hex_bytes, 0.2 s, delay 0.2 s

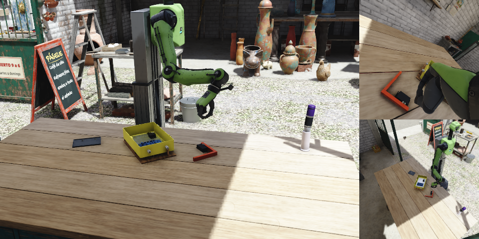R 110 667 1699, 2 100 1, -85 2 -53, 0, tips 18 41 106, 19 53 107, 6 45 66, -10 42 58. Base. Camera 1590, -1 37 93, 100 3 0

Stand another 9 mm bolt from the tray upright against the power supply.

7F090E81E7877E7876FF1800800800800800800800800800800800800800800851
